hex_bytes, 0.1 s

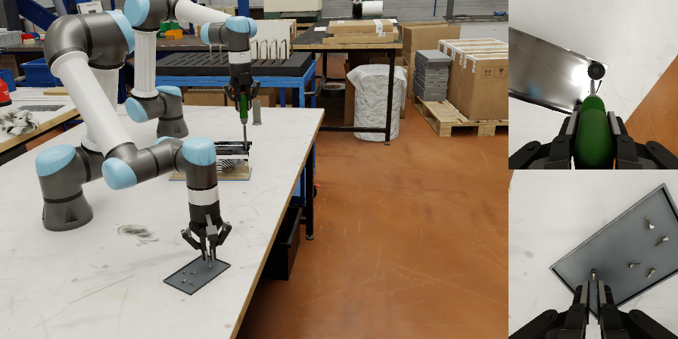R -146 660 1061, 0 100 0, -96 0 -27, 8. L -59 444 1686, 2 100 -1, 96 -2 27, 30. Camera 703, -2 38 92, 100 4 0

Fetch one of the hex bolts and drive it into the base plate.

7F57F9827800800800E59800800800800800800FFF
